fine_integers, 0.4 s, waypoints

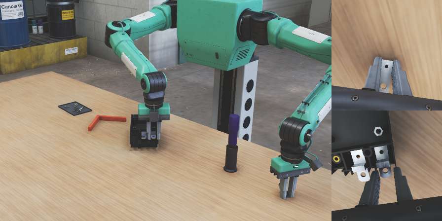R 591 136 828, -4 -3 -100, -72 69 0, 23. L 520 639 773, 0 0 -100, 88 -47 0, 17. Camera 1588 1117 1479, -68 -63 -37, -68 73 1
59072,13574,82784,12134,-28480,279,2293,52044,63911,77311,-26915,-16142,-28,1707

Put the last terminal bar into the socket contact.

59215,13769,85045,12340,-28424,-43,2293,52063,63925,77315,-26917,-16142,-24,0
